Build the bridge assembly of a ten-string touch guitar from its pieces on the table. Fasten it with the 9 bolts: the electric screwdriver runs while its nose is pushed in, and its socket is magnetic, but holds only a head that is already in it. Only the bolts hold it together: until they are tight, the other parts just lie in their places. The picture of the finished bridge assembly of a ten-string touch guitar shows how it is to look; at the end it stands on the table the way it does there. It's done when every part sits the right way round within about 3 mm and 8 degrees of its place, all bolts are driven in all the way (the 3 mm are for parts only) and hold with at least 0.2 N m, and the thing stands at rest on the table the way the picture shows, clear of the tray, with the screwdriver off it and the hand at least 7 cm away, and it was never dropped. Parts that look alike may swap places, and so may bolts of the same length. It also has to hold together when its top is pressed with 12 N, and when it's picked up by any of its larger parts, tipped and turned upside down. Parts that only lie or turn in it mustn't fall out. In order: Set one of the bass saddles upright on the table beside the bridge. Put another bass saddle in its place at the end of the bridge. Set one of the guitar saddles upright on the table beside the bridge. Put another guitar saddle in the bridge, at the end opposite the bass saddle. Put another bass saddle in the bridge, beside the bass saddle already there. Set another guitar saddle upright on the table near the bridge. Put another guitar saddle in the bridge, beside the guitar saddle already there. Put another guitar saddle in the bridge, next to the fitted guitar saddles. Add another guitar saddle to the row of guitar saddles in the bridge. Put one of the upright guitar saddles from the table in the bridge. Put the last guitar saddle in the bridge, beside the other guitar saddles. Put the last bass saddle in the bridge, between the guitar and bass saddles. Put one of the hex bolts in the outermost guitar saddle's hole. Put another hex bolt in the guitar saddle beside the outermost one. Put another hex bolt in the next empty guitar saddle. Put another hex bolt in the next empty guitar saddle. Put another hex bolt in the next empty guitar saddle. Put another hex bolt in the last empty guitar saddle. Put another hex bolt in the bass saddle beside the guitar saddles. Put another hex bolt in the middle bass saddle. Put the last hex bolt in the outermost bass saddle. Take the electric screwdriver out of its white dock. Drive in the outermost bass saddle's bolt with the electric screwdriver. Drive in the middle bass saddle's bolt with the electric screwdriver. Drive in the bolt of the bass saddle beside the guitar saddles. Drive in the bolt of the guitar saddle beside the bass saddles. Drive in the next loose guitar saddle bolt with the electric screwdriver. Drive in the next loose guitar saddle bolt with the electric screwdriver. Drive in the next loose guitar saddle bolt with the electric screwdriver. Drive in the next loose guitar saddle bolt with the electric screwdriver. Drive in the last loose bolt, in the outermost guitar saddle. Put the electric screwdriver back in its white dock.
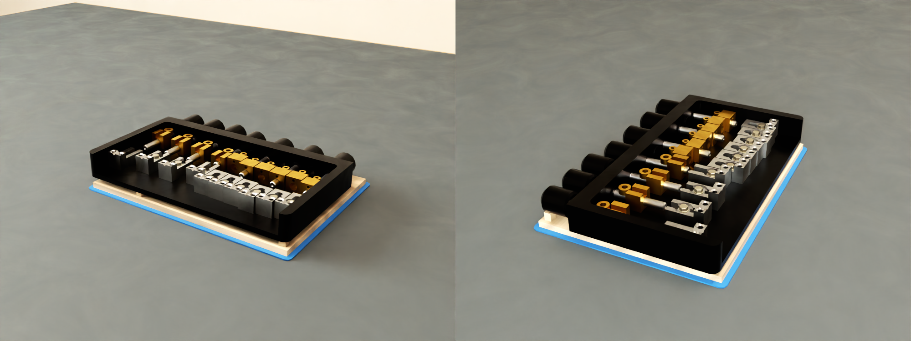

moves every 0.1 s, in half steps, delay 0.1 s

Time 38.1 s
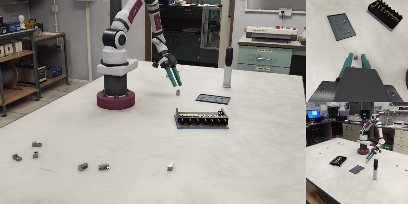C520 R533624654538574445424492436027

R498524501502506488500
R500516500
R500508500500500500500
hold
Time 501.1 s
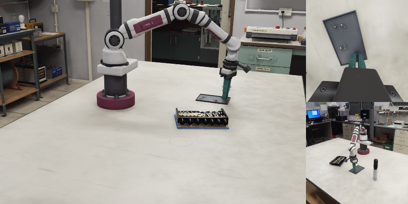C520 R587633638493600506567500574006

hold
R500500500500502500515
R500500500500500500505
hold
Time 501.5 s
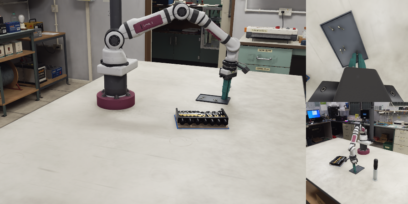C520 R587634638494600507573500569006

hold
R500496500500498500500
R500488500500492500500
R500484500500486500500
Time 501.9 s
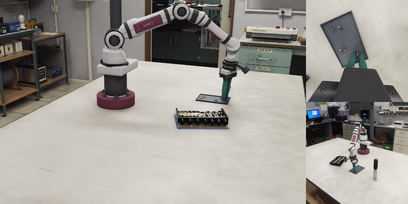C520 R587634638494600506572500569011

R502488501500484500500
R500496500500486500500
R500500500500492500500
hold
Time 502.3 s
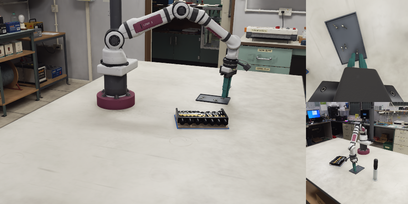C520 R587631638493600506565500576011

hold
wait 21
R500506500500498500500
R500514500500496500500
R500516500500494500500
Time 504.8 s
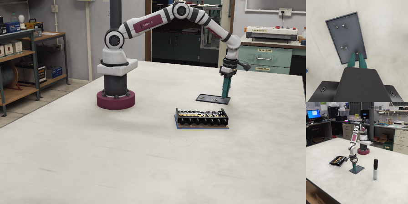C520 R587632638493600506563500577011

R500510500
hold
hold
hold
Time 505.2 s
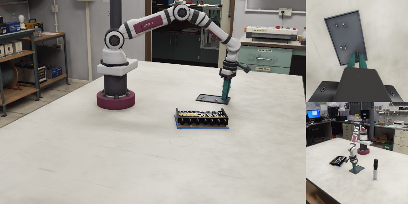C520 R587634638493600506561500579011

hold
hold
hold
hold
hold
R500500500500500500489
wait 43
R500494500
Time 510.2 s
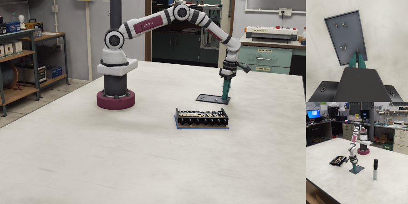C520 R587634638493600506561500579006

R501478498
R500458494496504501500
R499442483490510499500
R496436465480518498500
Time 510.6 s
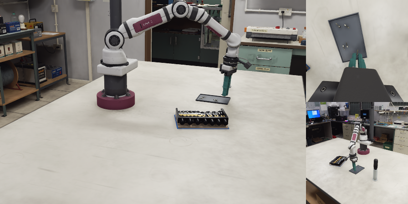C520 R587628637493600504563501578006

R492436443468528496500
R487444427459538496500
R483456420453542496500
R477468416449544495500
